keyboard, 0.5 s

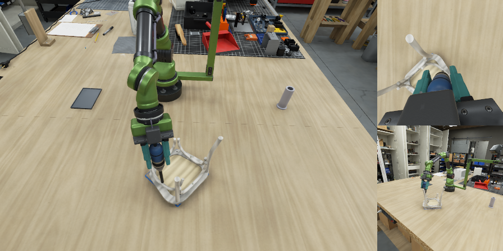R -65 468 302, 11 93 -36, -97 2 -25, 38. Camera 656, 3 73 68, 100 -3 0

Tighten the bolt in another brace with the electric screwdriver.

> f1 x9
